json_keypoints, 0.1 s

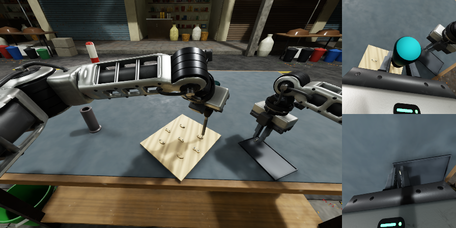R 473 -307 24, 0 0 -100, -90 -44 0, 12. L 472 -101 156, 58 -41 -71, -57 -82 0, 34. Base. Camera 127 4 381, 79 4 -61, 5 -100 0
{"right": {"points": [473.3, -307.0, 143.7, 487.8, -300.1, 23.7, 459.2, -314.1, 23.7]}, "left": {"points": [402.9, -52.1, 240.6, 456.8, -123.4, 155.9, 488.1, -78.8, 155.8]}, "base": [0.0, 0.0, 0.000]}

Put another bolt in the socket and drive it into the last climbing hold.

{"right": {"points": [473.3, -306.9, 138.7, 487.8, -300.1, 18.7, 459.2, -314.1, 18.6]}, "left": {"points": [402.6, -52.0, 241.4, 466.4, -109.1, 156.7, 477.9, -92.7, 156.7]}, "base": [-0.1, 0.0, 0.000]}
